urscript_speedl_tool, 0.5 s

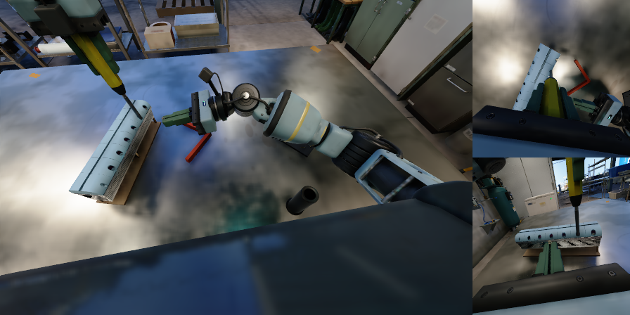R -179 304 298, -97 16 -17, -17 0 99, 2. L -300 200 362, 2 100 0, 99 -1 17, 30. Base. Camera 1206, 0 85 52, 100 0 0

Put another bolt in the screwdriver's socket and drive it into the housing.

speedl(in_tool([0.000, 0.001, 0.008, 0.00, 0.00, 0.00]), a=5) # right
rq_move(255) # right
speedl(in_tool([0.000, 0.000, 0.000, 0.00, 0.00, 0.00]), a=5) # left
rq_move(254) # left
set_base([0.000, 0.000, 0.000])
